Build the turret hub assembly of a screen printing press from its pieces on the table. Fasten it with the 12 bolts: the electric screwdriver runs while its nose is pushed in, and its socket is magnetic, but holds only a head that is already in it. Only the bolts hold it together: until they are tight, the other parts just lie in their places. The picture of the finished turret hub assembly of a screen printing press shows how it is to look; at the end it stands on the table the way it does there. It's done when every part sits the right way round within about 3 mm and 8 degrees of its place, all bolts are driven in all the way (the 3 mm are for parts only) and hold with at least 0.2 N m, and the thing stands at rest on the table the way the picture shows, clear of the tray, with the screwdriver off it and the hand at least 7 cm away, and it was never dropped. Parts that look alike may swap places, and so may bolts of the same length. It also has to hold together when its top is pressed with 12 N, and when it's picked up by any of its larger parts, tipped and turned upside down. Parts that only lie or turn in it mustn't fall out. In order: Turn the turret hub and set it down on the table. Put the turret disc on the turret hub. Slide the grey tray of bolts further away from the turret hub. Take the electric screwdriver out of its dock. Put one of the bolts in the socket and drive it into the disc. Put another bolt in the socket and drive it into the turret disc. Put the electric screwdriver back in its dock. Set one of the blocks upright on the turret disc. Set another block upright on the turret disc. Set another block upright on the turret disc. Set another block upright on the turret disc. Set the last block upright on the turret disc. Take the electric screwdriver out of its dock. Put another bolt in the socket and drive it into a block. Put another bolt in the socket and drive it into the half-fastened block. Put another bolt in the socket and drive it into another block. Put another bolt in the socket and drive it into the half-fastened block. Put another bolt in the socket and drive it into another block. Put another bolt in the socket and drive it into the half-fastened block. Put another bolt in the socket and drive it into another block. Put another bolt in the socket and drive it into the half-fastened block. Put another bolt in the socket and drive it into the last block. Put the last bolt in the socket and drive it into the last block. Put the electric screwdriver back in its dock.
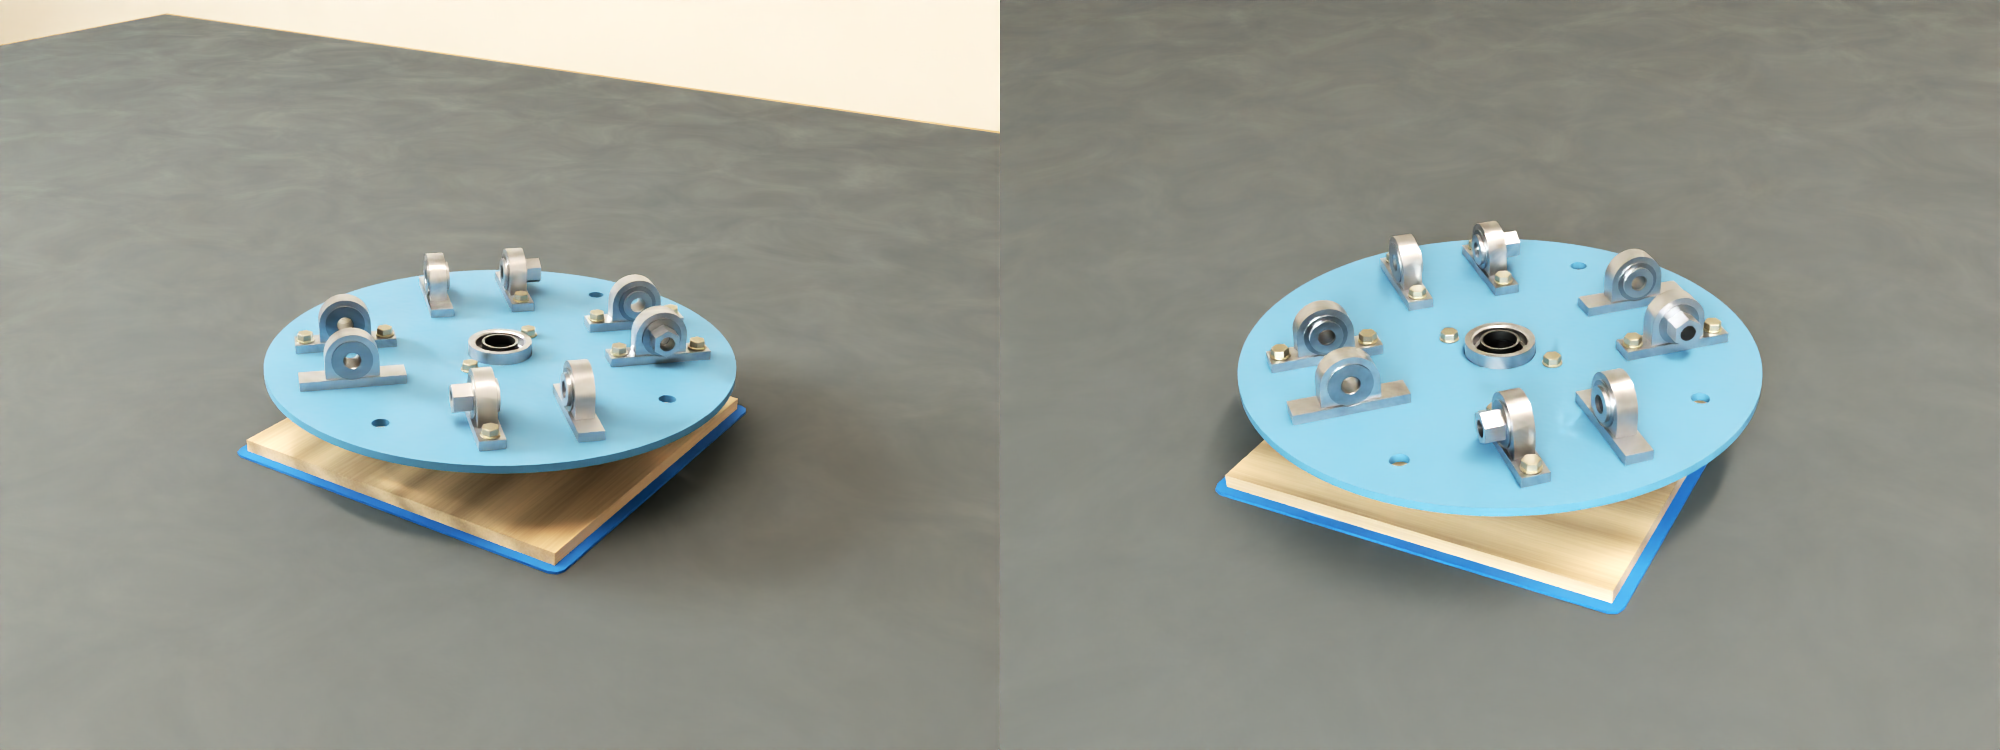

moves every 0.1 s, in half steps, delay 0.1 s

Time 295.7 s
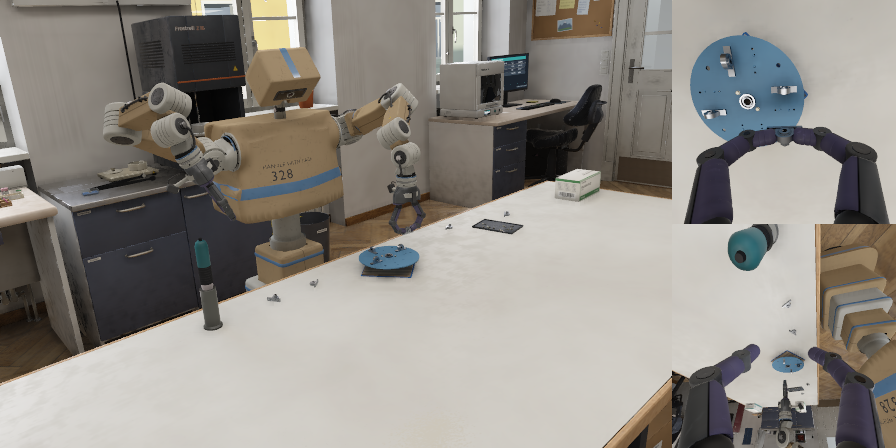C518 R428595571539590521457498590056t500464646i500536646e363539597 L545637636499600499584501555014t500516629i500485630e546547688

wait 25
Li500516490
hold
hold
hold
hold
hold
hold
hold
hold
hold
hold
hold
hold
hold
hold
hold
L500510506
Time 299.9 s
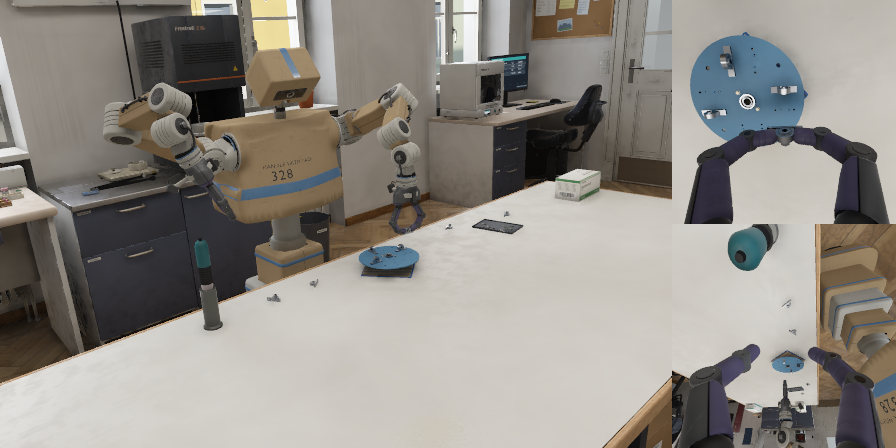C518 R428595571539590521457498590056t500464646i500536646e363539597 L545637636499600499584501555014t500516630i500486630e546547688

L500526506
L500538506
L500540506
L500536506499502499500
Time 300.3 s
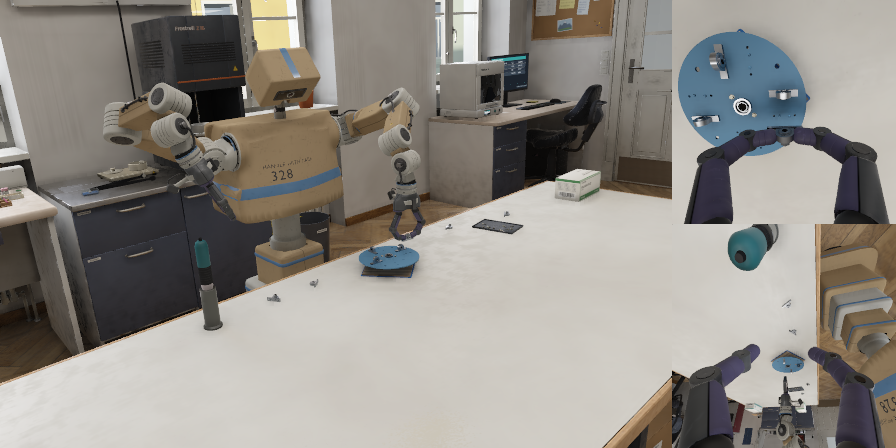C518 R428595571539590521457498590056t500464646i500536646e363539597 L545644637499600500584501555014t500516630i500486630e547550687

L500530506
L498520504
L498514504
L500506503
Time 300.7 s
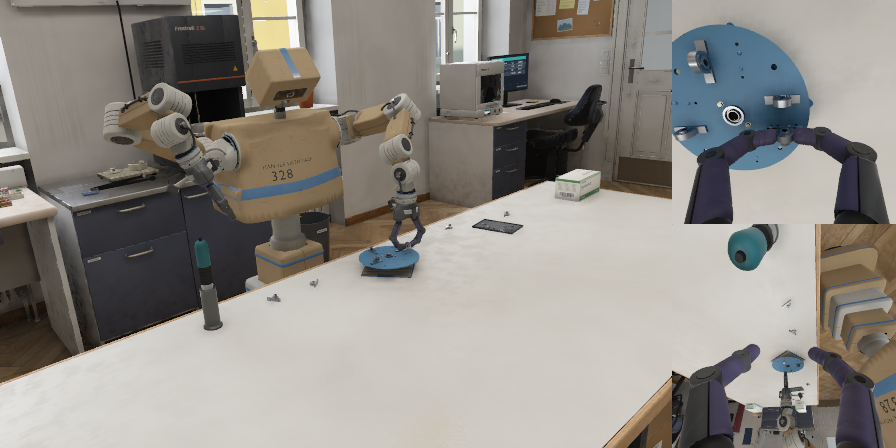C518 R428595571539590521457498590056t500464646i500536646e363539597 L544650637500600499584501554014t500516630i500486630e548554687

hold
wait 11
L498500504
L500504503
L499506501
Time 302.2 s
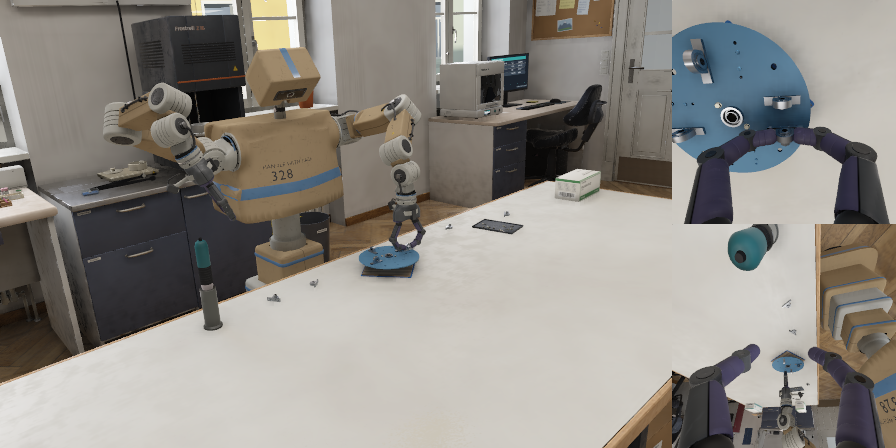C518 R428595571539590521457498590056t500464646i500536646e363539597 L544651637500600499584501554014t500516630i500486630e548555686

Lt500491496
L500498503500500500500
hold
hold
